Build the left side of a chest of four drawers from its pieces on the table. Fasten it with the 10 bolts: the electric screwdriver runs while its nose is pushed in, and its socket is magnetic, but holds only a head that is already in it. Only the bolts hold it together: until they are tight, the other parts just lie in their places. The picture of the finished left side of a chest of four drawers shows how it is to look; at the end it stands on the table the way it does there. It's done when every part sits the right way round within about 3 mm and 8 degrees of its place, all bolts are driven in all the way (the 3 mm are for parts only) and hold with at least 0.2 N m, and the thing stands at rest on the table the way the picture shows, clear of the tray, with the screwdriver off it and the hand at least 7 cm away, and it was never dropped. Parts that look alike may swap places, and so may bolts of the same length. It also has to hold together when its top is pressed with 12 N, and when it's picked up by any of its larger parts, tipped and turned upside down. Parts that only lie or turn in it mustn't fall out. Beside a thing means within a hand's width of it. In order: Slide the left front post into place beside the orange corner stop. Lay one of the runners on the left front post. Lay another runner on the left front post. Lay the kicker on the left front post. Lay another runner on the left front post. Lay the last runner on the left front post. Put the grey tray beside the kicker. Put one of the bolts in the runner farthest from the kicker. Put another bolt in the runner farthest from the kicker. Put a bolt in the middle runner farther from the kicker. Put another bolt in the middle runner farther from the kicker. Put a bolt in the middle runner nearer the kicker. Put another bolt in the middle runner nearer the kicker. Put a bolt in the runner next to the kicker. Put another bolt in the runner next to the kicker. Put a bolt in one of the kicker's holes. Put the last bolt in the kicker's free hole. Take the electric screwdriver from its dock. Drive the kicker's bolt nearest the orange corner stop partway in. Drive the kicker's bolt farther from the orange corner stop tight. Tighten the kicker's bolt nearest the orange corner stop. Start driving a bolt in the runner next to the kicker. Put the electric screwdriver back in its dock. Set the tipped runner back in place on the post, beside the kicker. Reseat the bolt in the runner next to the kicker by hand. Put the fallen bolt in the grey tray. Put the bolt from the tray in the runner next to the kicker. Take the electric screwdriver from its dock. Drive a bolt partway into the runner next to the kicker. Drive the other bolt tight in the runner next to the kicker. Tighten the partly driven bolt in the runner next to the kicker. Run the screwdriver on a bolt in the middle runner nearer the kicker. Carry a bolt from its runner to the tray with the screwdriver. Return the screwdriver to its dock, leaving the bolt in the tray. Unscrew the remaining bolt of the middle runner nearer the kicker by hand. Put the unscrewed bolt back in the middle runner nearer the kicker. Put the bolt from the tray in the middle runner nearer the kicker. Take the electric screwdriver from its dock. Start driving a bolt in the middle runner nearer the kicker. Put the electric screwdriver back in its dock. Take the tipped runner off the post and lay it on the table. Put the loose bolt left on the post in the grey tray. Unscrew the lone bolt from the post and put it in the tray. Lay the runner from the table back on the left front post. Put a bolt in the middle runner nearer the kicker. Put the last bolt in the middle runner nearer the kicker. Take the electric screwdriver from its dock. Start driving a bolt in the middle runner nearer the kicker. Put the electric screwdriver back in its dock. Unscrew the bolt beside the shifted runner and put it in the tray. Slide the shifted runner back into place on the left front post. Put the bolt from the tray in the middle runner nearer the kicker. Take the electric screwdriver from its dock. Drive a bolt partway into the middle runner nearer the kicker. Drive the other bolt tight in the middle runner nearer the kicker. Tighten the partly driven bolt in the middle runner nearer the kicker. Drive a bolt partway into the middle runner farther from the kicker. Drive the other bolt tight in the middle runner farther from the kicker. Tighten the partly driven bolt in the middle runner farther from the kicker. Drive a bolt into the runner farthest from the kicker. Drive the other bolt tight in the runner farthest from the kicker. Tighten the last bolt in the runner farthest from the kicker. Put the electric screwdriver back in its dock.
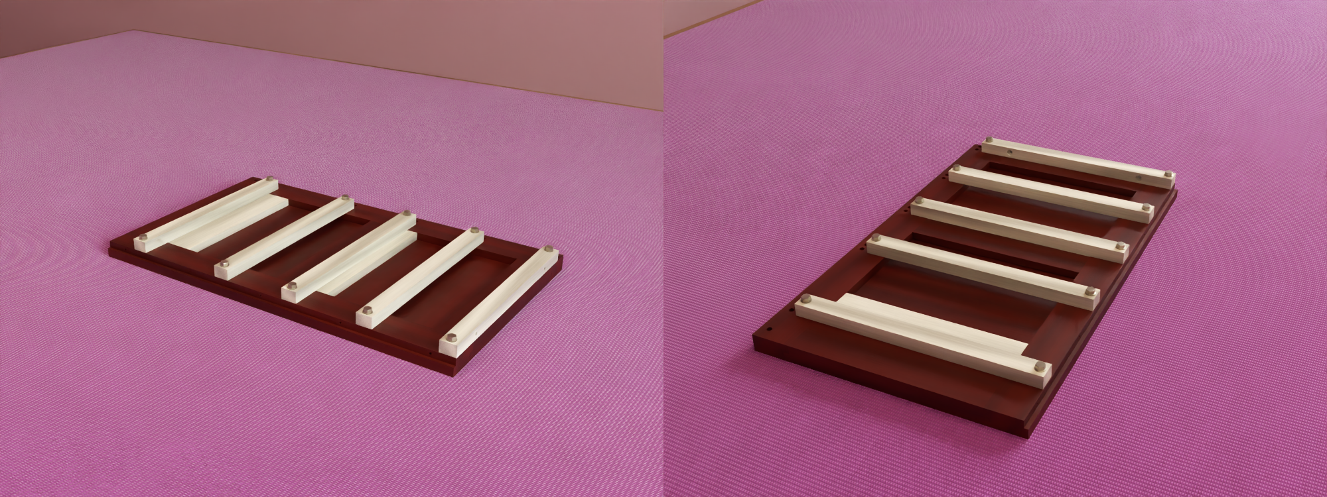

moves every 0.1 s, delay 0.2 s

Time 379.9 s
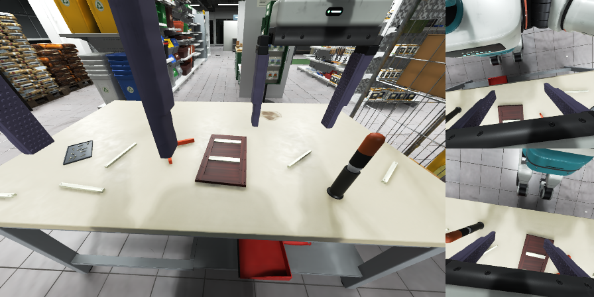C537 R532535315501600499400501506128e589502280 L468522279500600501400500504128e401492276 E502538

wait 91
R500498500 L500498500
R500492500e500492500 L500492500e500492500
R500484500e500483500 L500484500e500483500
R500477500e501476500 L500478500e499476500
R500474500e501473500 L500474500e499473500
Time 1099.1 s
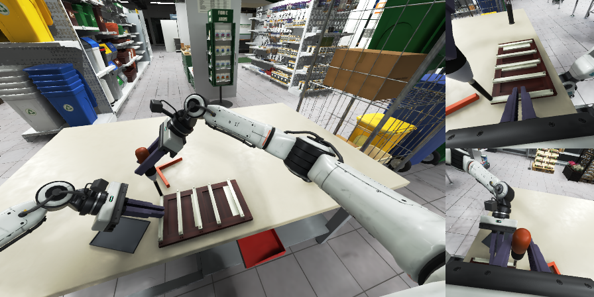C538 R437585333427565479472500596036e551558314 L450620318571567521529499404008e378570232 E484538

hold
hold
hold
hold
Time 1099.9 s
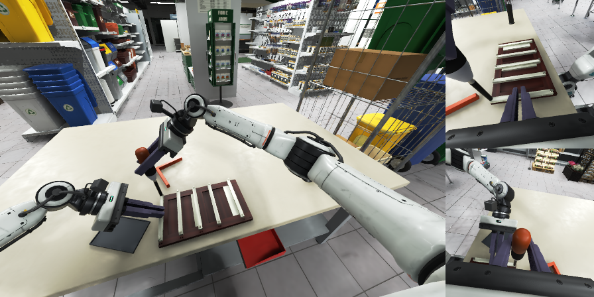C538 R437585333427565479472500596036e551558314 L450620318571567521529499404008e378570232 E484538

hold
hold
hold
hold
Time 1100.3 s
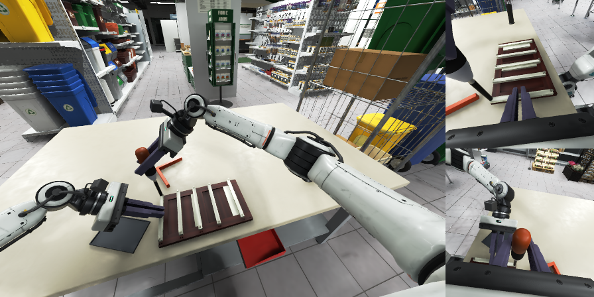C538 R437585333427565479472500596036e551558314 L450620318571567521529499404008e378570232 E484538

hold
hold
hold
R500501500
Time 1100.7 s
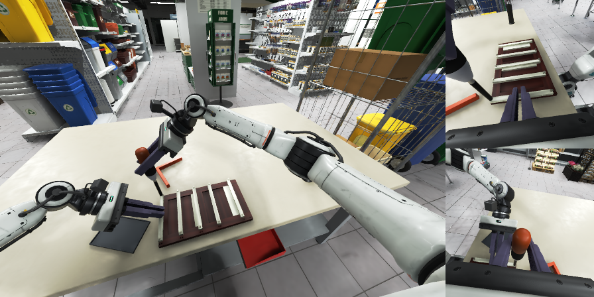C538 R437585333427565479472500596036e551558314 L450620318571567521529499404008e378570232 E484538

R500500500
R500498500
R500496501
R500493501
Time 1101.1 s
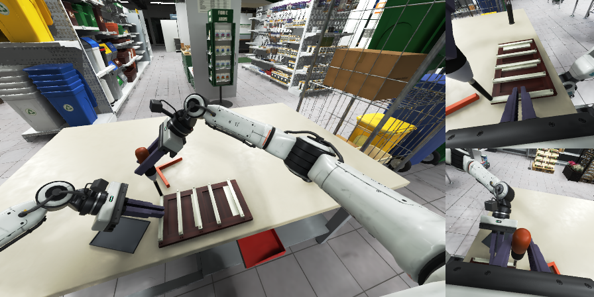C538 R437585332427565479472500596036e551557314 L450620318571567521529499404008e378570232 E484538

R500490500
R503488498
R507488496499500501500
R518489490499500503500
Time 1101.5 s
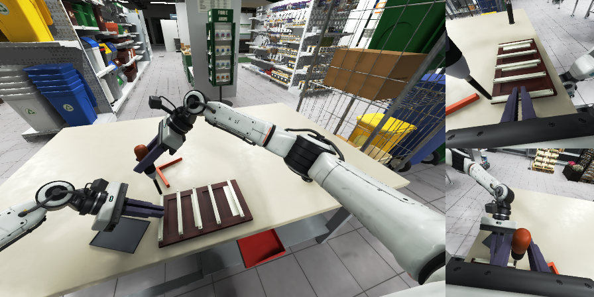C538 R437582332427565479472500596036e551556314 L450620318571567521529499404008e378570232 E484538

R531493480499500505500
R540497474498500506500
R542497471497500506500
R532497465497499507500e546513489
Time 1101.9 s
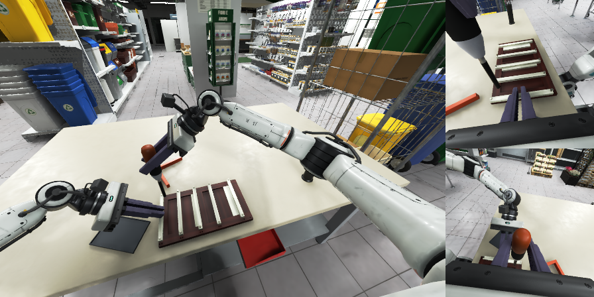C538 R447579326423561479473499596036e562558314 L450620318571567521529499404008e378570232 E484538

R517498457498499507500
R505499452497499506500
R500499451497499506500
R499503463498499505500
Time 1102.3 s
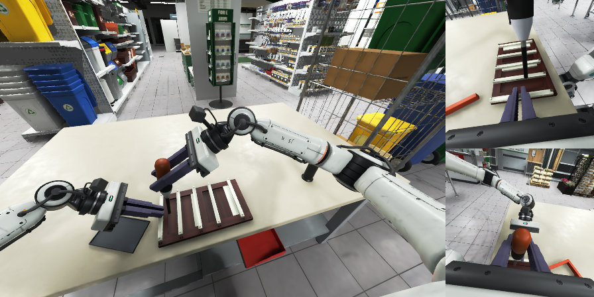C538 R458577309418552477473500596036e582564310 L450620318571567521529499404008e378570232 E484538

R499507480
R499507493
R499505499500500501500
R500503501
